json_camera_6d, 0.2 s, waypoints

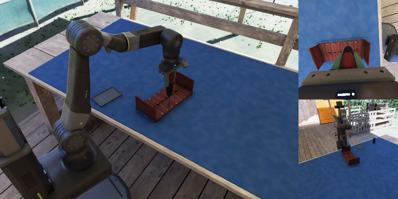R 98 -85 1197, 2 73 68, -71 49 -51, 34. Base. Camera 958, -2 -73 -68
{"arm": {"position": [0.098, -0.085, 1.197], "rotation": [0.707, 0.473, -0.525, -0.707, 0.489, -0.511], "gripper": 0.034}, "base": [0.000, 0.000, 0.000]}

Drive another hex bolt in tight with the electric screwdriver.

{"arm": {"position": [0.091, -0.077, 1.195], "rotation": [0.707, 0.473, -0.526, -0.707, 0.488, -0.512], "gripper": 0.000}, "base": [0.000, 0.000, 0.000]}
